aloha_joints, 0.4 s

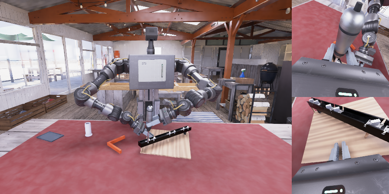R joints 55 40 -106 113 -4 -15 -127, 402 -43 21, 21 79 -58, 97 -26 0, 11. L joints 64 18 -73 79 -46 20 -127, 544 -80 177, -12 -90 -42, -99 9 9, 35. Torso joints 740. Base. Camera 1359 -188 527, -96 11 -24, 11 99 0
[1.118, 0.307, -1.269, 1.371, -0.795, 0.347, -2.211, 0.32, 0.957, 0.703, -1.858, 1.966, -0.074, -0.268, -2.225, 0.10, 0.740, 0.000, 0.000, 0.000]

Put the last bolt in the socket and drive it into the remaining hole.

[1.115, 0.313, -1.274, 1.425, -0.786, 0.286, -2.210, 0.00, 0.957, 0.700, -1.861, 1.960, -0.080, -0.273, -2.223, 0.10, 0.740, 0.000, 0.000, 0.000]
